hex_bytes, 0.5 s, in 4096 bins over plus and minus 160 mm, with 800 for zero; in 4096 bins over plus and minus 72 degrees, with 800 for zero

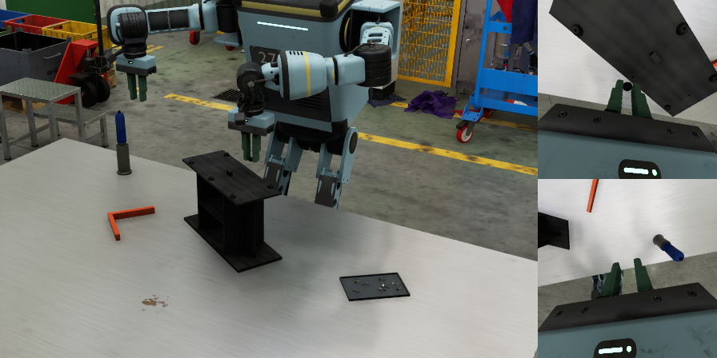R -374 670 1989, 0 100 0, -86 0 50, 24. L -40 735 1706, 1 100 0, -87 1 50, 16. Base. Camera 966, 0 42 91, 100 -1 0

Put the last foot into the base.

7F98277FC800800800C8384385F8E7800800800E11800800800
